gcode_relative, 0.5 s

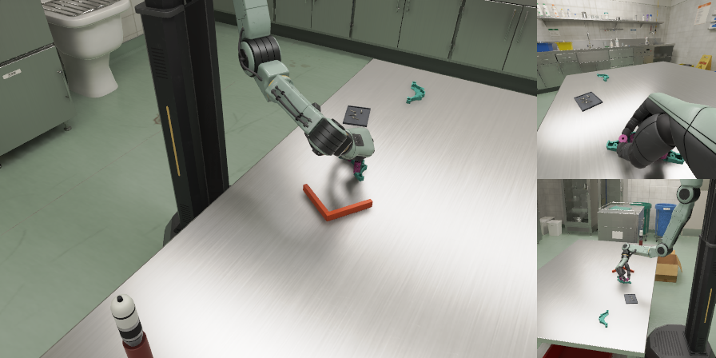R 446 -80 794, -38 47 -79, 76 65 2, 3, tips 19 41 148, 21 73 149, 9 54 76, -13 51 67. Base. Camera 694 -1130 1542, -33 71 -63, 91 41 -1

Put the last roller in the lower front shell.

G91 G1 X0.0 Y0.0 Z0.0 A0.0 B0.0 C0.0 S6.4
M100 (thumb) -1.0 -9.3 2.1
M100 (index) -1.2 9.8 2.4
